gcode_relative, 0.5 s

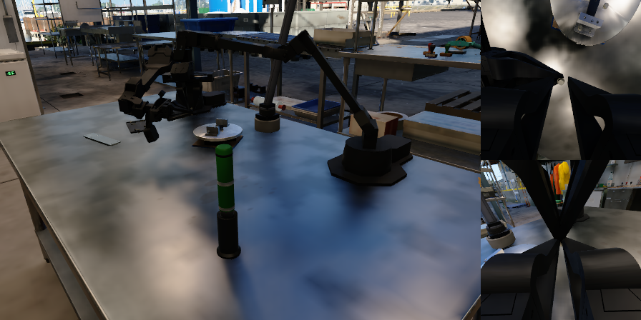R 365 25 142, -70 70 -14, 71 71 -1, 3. L 360 33 164, 0 0 -100, -71 70 0, 18. Camera 915 945 438, -58 -71 -40, -77 64 -3

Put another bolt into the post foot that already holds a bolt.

T1 G91 G1 X-0.1 Y0.0 Z0.3 A0.0 B0.0 C0.0 S0.0
T2 G91 G1 X0.0 Y0.0 Z0.0 A0.0 B-0.1 C-0.2 S0.0
